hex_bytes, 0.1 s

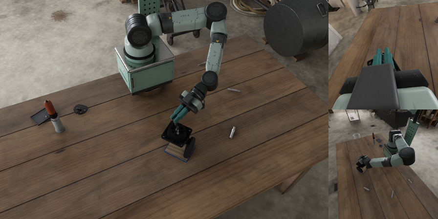R 63 900 695, -68 40 -62, -67 0 74, 9. Camera 1113, 1 77 64, 100 -2 0

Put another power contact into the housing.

7F98047F37FD8487FDFF4
